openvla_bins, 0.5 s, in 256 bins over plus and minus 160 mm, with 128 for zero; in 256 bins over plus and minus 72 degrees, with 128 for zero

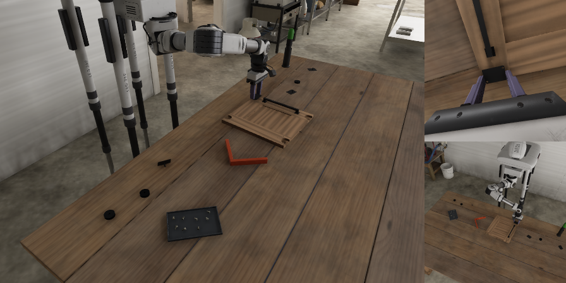R 204 -224 1356, 0 80 60, -62 47 -63, 45. Base. Camera 672, 0 -80 -60

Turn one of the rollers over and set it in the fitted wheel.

128 127 130 128 128 128 90 128 128 128
